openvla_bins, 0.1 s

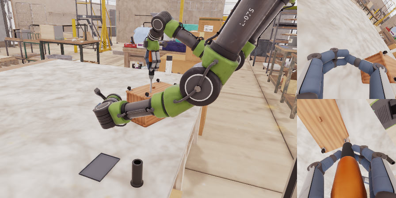R 13 -161 1088, -4 93 36, 51 33 -79, 19, tips 0 -17 144, 12 20 146, -12 18 146. L -208 31 955, -50 10 86, 61 -66 43, 0, tips 0 4 129, 12 -3 130, -12 -5 131. Base. Camera 565, 4 -93 -35

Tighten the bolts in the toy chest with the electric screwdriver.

128 129 129 128 128 128 9 128 128 128 128 128 128 128 128 128 128 128 128 128 128 128 0 128 128 128 128 128 128 128 128 128 128 128 128
